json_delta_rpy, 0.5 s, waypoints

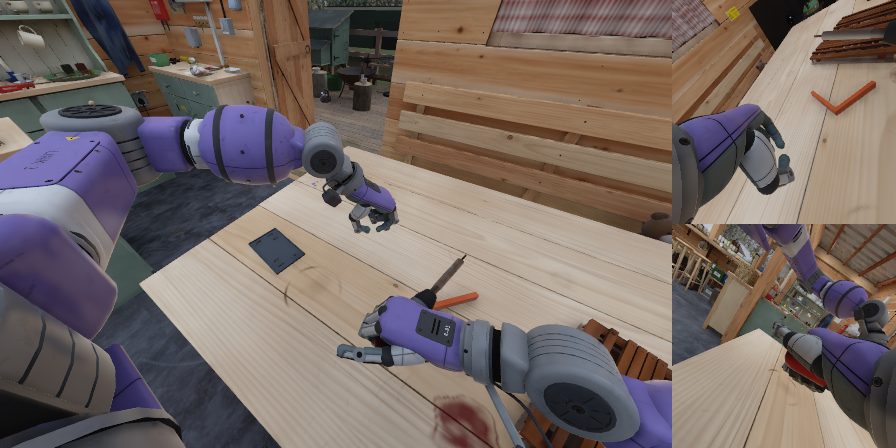R 305 77 129, -5 44 -89, -9 89 45, 0, tips 67 95 79, 21 39 79, 5 37 74, -11 35 68. L 501 185 143, 0 1 -100, -71 70 1, 4, tips 17 -33 106, 18 -61 108, 6 -44 74, -10 -40 66. Base. Head 35 44. Camera 168 48 507, 59 42 -69, 58 -82 0

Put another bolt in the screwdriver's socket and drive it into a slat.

{"right": {"position": {"x": 58.0, "y": -104.0, "z": 33.2}, "rotation": {"roll": 14.5, "pitch": 4.7, "yaw": -21.7}, "thumb": {"thumb_x": -3.1, "thumb_y": 1.4, "thumb_z": 0.7}, "index": {"index_x": 0.1, "index_y": -0.7, "index_z": -6.7}, "middle": {"middle_x": 0.1, "middle_y": 2.0, "middle_z": -7.0}, "ring": {"ring_x": 0.1, "ring_y": 2.8, "ring_z": -5.8}}, "left": {"position": {"x": -0.6, "y": 0.3, "z": 0.0}, "rotation": {"roll": 0.0, "pitch": -0.1, "yaw": -0.1}, "thumb": {"thumb_x": 0.0, "thumb_y": 0.1, "thumb_z": 0.0}, "index": {"index_x": -0.8, "index_y": -0.2, "index_z": -0.1}, "middle": {"middle_x": 0.0, "middle_y": -0.1, "middle_z": -0.2}, "ring": {"ring_x": 0.0, "ring_y": 0.2, "ring_z": -0.4}}, "base": {"forward": -0.1, "left": 0.0, "turn_left": 0.0}}
